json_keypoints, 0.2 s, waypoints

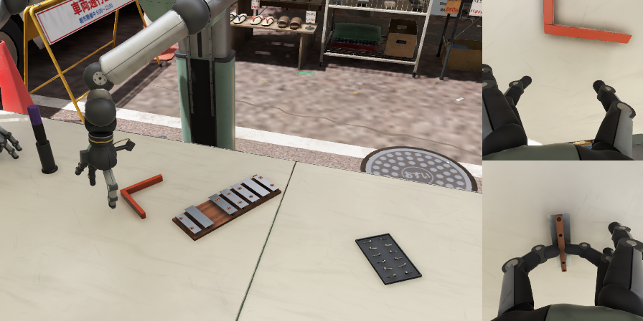R 588 -457 34, -2 4 -100, -44 90 5, 4, tips 0 -13 128, 23 77 145, 0 9 130, -23 77 145. L 685 5 67, 12 -9 -99, 55 83 -1, 102, tips 0 61 145, 23 -102 129, 0 -59 147, -23 -102 129. Base. Camera 1494 639 808, -80 -24 -56, -29 96 1
{"right": {"points": [590.4, -461.9, 154.2, 593.3, -467.8, 33.7, 582.6, -446.2, 34.8], "thumb": [0.0, -12.5, 128.2], "index": [23.0, 77.1, 145.0], "middle": [0.0, 9.3, 130.4], "ring": [-23.0, 77.5, 145.3]}, "left": {"points": [670.2, 15.5, 185.3, 718.3, 55.3, 66.1, 651.2, -46.2, 67.2], "thumb": [0.0, 60.8, 144.8], "index": [23.0, -102.3, 129.3], "middle": [0.0, -58.6, 146.7], "ring": [-23.0, -102.4, 129.1]}, "base": [0.0, 0.0, 0.000]}

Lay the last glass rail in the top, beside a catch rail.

{"right": {"points": [588.6, -462.0, 154.6, 590.5, -466.0, 34.3, 581.7, -448.1, 35.2], "thumb": [0.0, -9.5, 126.3], "index": [23.0, 77.2, 144.9], "middle": [0.0, 3.3, 127.4], "ring": [-23.0, 77.4, 145.4]}, "left": {"points": [669.9, 15.4, 186.0, 718.7, 56.4, 66.9, 650.1, -47.5, 68.0], "thumb": [0.0, 62.8, 144.8], "index": [23.0, -102.0, 129.1], "middle": [0.0, -59.8, 146.5], "ring": [-23.0, -101.8, 129.0]}, "base": [0.0, 0.1, 0.000]}
